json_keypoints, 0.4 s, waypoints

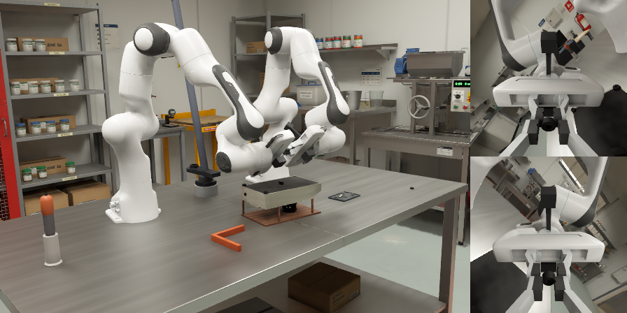R 447 18 1004, 0 100 0, 70 0 71, 13. L 446 42 1004, 0 -100 0, -70 0 -71, 23. Camera 1541 -1150 1297, -75 64 -19, 65 76 -3
{"right": {"points": [446.5, -102.0, 1003.8, 434.9, 18.0, 991.8, 458.4, 18.0, 1015.4]}, "left": {"points": [445.2, 162.1, 1004.7, 430.7, 42.1, 989.3, 460.8, 42.1, 1019.5]}}

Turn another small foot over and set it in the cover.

{"right": {"points": [447.7, -108.6, 1011.1, 441.0, 11.0, 998.7, 454.9, 11.6, 1013.0]}, "left": {"points": [445.5, 178.5, 1004.1, 431.2, 58.5, 988.7, 461.3, 58.6, 1019.0]}}
